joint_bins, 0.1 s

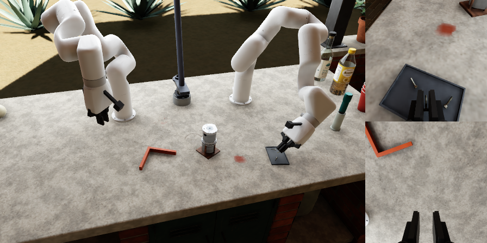R joints 56 -37 -54 127 -30 79 -32, 431 -411 270, 0 0 -100, 72 -69 0, 17. L joints -46 29 28 125 50 50 -139, 522 335 43, 16 -75 -64, -98 -20 0, 6. Camera 1367 -335 930, -77 19 -61, 24 97 0

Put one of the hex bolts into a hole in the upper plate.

128 128 128 128 128 128 128 49 128 126 128 129 128 129 129 0
